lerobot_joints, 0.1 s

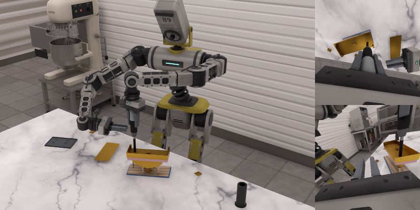R joints 55 46 -78 70 -21 81 -110, 417 -130 151, -31 95 -10, 95 31 -1, 16. L joints 97 1 -91 59 -84 92 43, 515 -26 244, 1 1 -100, -26 -97 -1, 30. Torso joints 412. Base. Camera 1889 722 1031, -83 -38 -41, -41 91 -2
{"right_j1.pos": 54.8, "right_j2.pos": 46.2, "right_j3.pos": -78.3, "right_j4.pos": 70.4, "right_j5.pos": -21.1, "right_j6.pos": 81.3, "right_j7.pos": -110.3, "right_grip.pos": 15, "left_j1.pos": 96.5, "left_j2.pos": 1.1, "left_j3.pos": -91.1, "left_j4.pos": 59.4, "left_j5.pos": -84.4, "left_j6.pos": 92.4, "left_j7.pos": 43.5, "left_grip.pos": 28, "t1.pos": 411.9, "forward.pos": 0.0, "left.pos": 0.0, "turn_left.pos": 0.0}

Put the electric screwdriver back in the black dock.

{"right_j1.pos": 54.8, "right_j2.pos": 46.2, "right_j3.pos": -78.3, "right_j4.pos": 70.5, "right_j5.pos": -21.1, "right_j6.pos": 81.3, "right_j7.pos": -110.3, "right_grip.pos": 15, "left_j1.pos": 98.2, "left_j2.pos": 1.1, "left_j3.pos": -90.0, "left_j4.pos": 59.3, "left_j5.pos": -83.4, "left_j6.pos": 93.9, "left_j7.pos": 43.4, "left_grip.pos": 0, "t1.pos": 412.2, "forward.pos": 0.1, "left.pos": -0.1, "turn_left.pos": 0.0}
